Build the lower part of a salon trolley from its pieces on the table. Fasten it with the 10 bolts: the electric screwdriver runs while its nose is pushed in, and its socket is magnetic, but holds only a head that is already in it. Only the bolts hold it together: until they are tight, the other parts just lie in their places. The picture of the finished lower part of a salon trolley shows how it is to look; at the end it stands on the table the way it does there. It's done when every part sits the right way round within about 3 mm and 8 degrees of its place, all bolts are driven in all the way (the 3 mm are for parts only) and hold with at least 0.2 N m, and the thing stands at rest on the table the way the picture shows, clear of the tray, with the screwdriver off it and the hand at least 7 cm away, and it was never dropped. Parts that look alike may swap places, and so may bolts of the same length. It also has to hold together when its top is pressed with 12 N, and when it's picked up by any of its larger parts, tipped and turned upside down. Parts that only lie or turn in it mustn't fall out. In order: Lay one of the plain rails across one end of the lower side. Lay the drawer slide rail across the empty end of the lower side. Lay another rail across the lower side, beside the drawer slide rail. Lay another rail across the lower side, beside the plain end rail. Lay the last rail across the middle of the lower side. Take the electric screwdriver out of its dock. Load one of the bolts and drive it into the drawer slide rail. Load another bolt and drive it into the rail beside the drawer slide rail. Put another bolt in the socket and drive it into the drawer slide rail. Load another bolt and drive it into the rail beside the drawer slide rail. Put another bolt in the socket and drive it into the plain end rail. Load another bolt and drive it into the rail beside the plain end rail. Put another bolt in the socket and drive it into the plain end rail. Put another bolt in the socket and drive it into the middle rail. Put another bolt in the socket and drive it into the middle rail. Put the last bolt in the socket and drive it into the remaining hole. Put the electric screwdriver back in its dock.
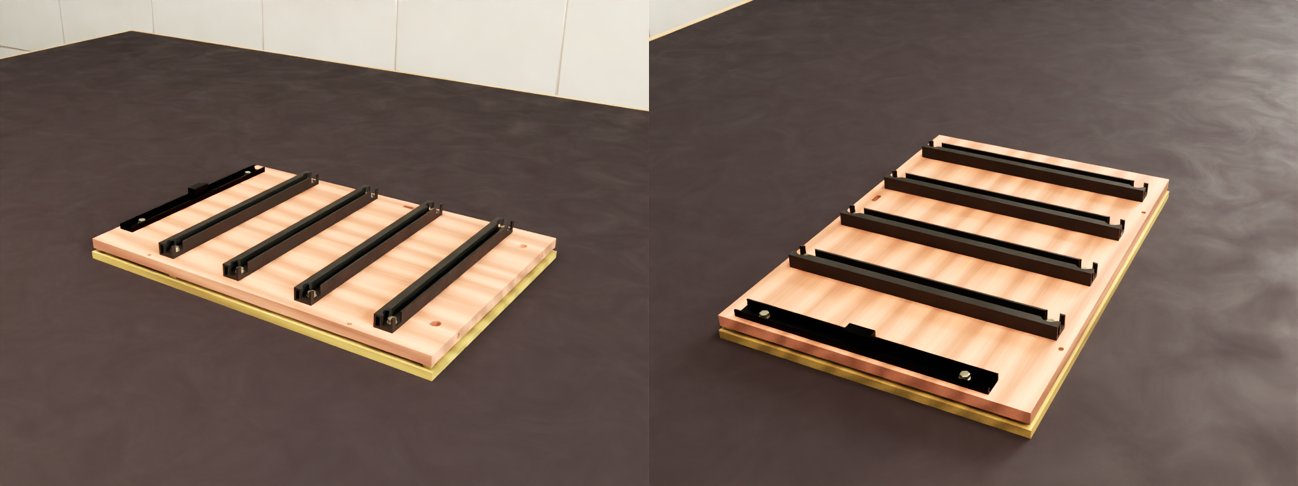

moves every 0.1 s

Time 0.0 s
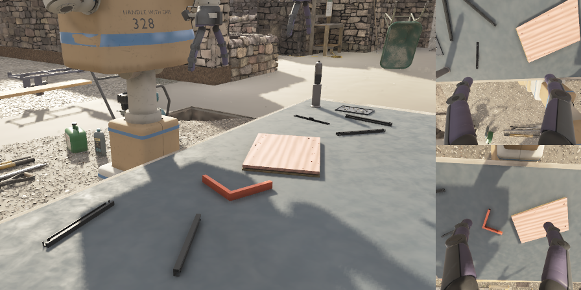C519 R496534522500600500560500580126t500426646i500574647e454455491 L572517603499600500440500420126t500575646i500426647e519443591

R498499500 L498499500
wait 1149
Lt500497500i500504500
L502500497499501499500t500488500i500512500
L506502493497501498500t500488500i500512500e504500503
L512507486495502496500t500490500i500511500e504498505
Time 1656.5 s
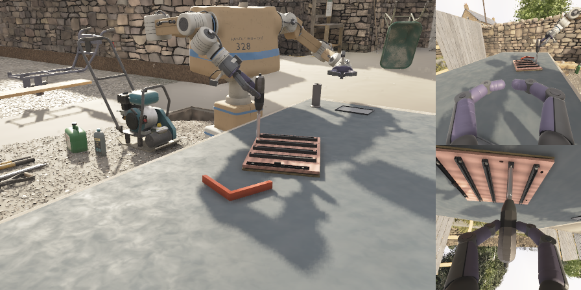C519 R533562560572567483521502598022t500480646i500519644e448514617 L635566675472500404404500528009t500513630i500487630e643554798

R502496503
R503499504 L500499502
R502501503
R501501502
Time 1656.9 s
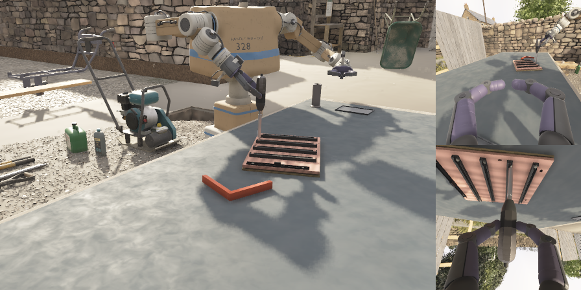C519 R535563561572567483521502598022t500480646i500519644e448514616 L635566675472500404404500528009t500513630i500487630e643554798

R499500501
hold
hold
R500498502
hold
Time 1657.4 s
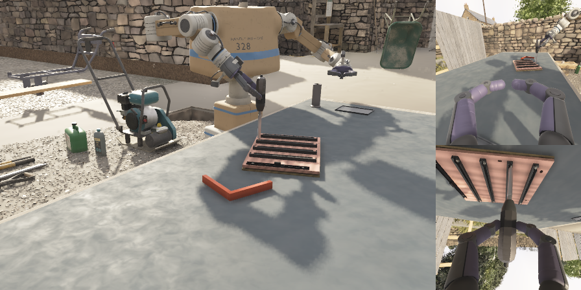C519 R534563561572567484521502598022t500480646i500519644e448515617 L635566675472500404404500528009t500513630i500487630e643554798

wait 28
R500498501
R500500500
R500501501
R500501502
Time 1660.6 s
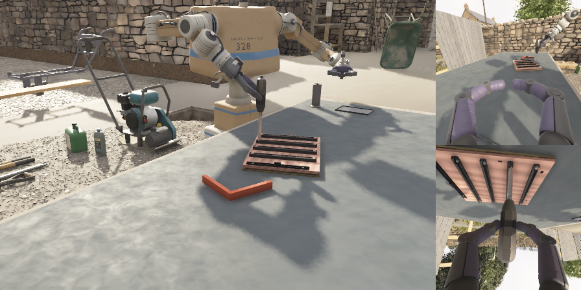C519 R535564561572567483521502598022t500480646i500519644e448515616 L635566675472500404404500528009t500513630i500487630e643554798

hold
R499500502
hold
hold
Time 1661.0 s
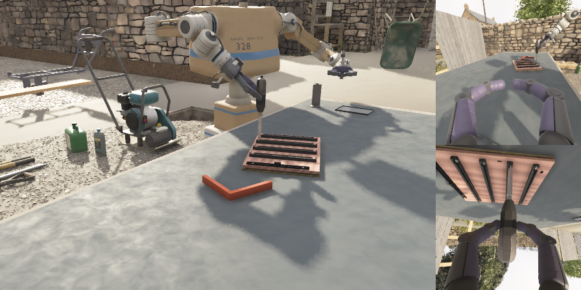C519 R535564561572567483521502598022t500480646i500519644e448515616 L635566675472500404404500528009t500513630i500487630e643554798

hold
hold
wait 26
R499499501
R498496501
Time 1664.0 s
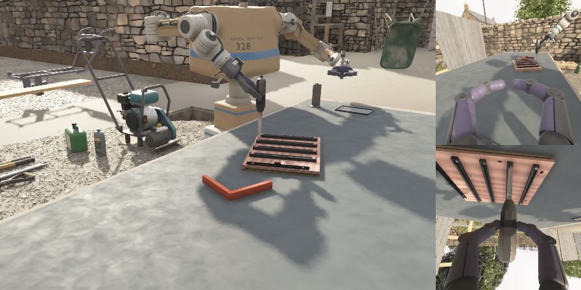C519 R534564561572567483521502598022t500480646i500519644e448515616 L635566675472500404404500528009t500513630i500487630e643554798

hold
R499496501
hold
R500499501
